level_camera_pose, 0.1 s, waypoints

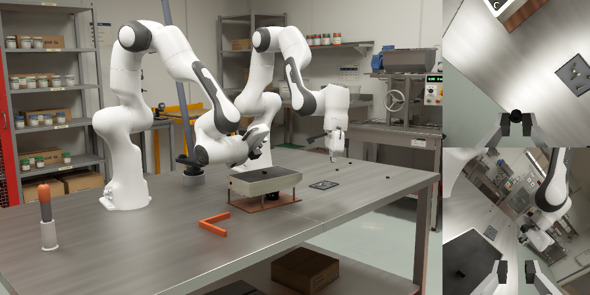R 138 293 1569, 76 0 65, 46 -71 -53, 22. L 422 377 1647, -7 99 -8, 6 8 99, 15. Camera 1297, -1 19 98, 100 3 0
R535573642576500565546429447022 L605594662493599492506508599015

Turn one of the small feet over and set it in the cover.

L586590660462587467499535594000
